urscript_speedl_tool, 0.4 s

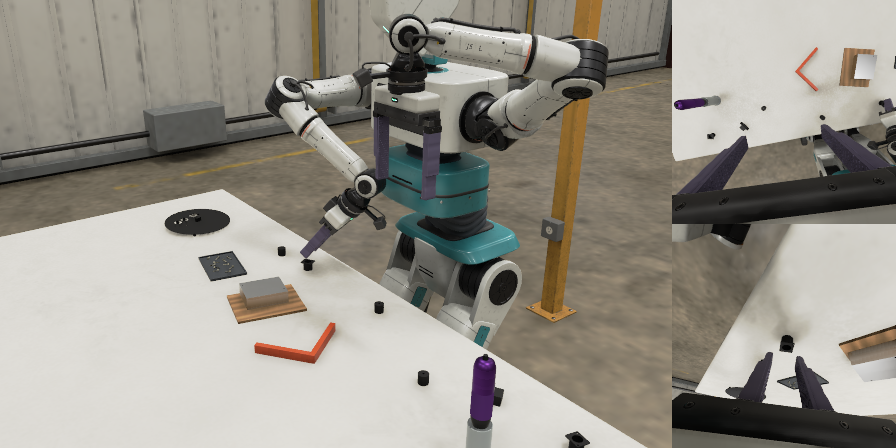R -77 692 1535, -58 77 27, -43 -1 -90, 39. L 118 376 1122, 0 100 0, -52 0 85, 128. Base. Camera 751, -1 38 93, 100 2 0

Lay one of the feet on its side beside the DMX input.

speedl(in_tool([-0.156, -0.083, 0.037, 0.00, 0.00, 0.00]), a=5) # right
rq_move(177) # right
speedl(in_tool([0.000, 0.000, 0.000, 0.00, 0.00, 0.00]), a=5) # left
rq_move(0) # left
set_base([0.000, 0.000, 0.000])
